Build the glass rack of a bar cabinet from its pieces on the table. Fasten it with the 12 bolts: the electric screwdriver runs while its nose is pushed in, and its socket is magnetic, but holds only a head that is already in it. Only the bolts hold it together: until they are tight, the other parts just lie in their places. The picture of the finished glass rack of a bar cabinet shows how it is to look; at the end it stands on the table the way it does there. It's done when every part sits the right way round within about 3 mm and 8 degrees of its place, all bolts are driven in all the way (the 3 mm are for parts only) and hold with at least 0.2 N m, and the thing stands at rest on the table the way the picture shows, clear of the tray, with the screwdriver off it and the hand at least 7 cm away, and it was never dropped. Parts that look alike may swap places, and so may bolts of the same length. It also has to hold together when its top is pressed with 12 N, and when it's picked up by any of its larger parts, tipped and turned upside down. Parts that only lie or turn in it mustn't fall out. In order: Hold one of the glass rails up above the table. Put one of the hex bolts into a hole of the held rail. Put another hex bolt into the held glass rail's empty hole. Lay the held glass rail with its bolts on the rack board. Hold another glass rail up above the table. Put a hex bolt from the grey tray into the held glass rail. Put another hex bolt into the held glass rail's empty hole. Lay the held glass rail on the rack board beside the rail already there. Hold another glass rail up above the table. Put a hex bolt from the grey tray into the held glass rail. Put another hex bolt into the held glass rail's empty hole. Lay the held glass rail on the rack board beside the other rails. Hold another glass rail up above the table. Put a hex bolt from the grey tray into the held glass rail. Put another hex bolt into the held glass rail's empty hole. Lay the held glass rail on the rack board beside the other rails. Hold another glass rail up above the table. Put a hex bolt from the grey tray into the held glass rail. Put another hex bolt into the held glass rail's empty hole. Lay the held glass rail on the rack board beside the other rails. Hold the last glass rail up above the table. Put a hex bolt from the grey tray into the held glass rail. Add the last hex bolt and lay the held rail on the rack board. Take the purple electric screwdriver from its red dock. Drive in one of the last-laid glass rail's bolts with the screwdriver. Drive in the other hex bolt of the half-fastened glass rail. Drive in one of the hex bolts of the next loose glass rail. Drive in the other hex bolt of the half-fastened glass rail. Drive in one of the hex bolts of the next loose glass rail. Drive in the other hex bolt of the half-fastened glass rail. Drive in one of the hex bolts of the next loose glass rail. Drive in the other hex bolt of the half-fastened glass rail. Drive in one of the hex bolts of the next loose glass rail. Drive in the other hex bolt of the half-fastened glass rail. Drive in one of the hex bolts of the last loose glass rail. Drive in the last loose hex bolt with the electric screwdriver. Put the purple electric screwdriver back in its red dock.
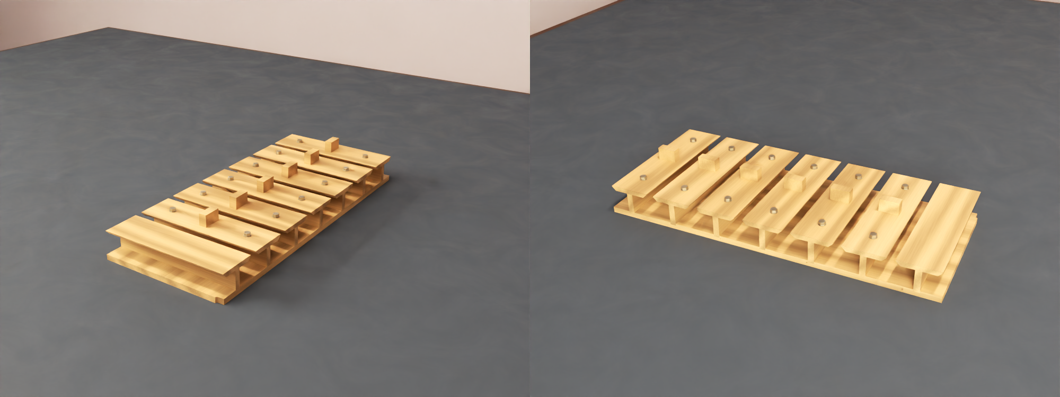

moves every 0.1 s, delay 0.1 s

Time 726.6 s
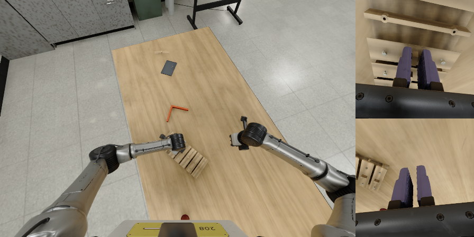C568 R580669279501600500600499499010e641612225 L504705278499600500566501576013e427643258 E500569

L500500500
hold
hold
hold
hold
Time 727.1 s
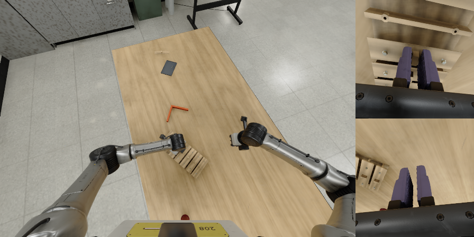C568 R580669279501600500600499499010e641612225 L504705278499600500566500576013e427643258 E500569

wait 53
L500497500
L500491500
L500481500
L500469499
L500464499500500500520
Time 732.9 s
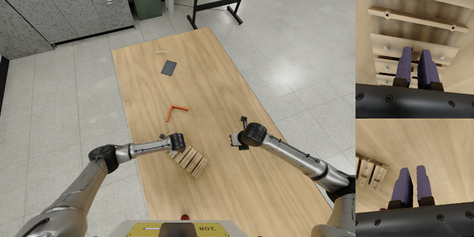C568 R580669279501600500600499499010e641612226 L504699278499600500566500576013e425641260 E500569

L500469501
L500479502
L500490501
hold
